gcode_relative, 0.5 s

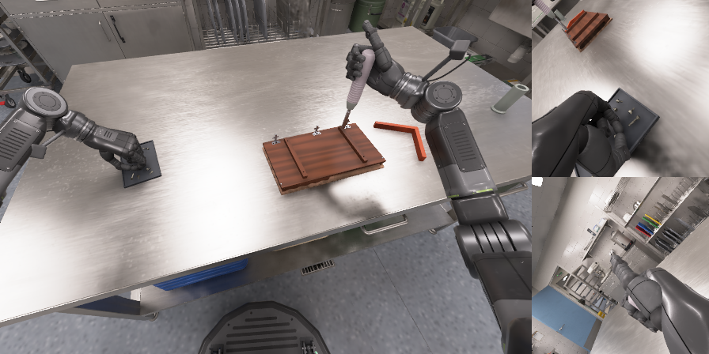R 655 -215 245, 9 99 9, 99 -10 8, 0, tips 66 95 79, 21 42 76, 5 39 74, -11 35 70, -29 43 74. L 551 337 -1, -3 0 -100, -2 100 0, 0, tips 18 -39 106, 19 -52 107, 6 -43 72, -10 -40 64, -22 -40 57. Base. Camera 156 -5 490, 58 -5 -81, -6 -100 1

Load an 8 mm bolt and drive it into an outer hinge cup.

T1 G91 G1 X0.3 Y-0.1 Z-0.9
T2 G91 G1 X0.0 Y-1.1 Z10.5
T2 M100 (middle) 0.1 -0.1 -1.2
T2 M100 (ring) 0.0 0.0 -1.2
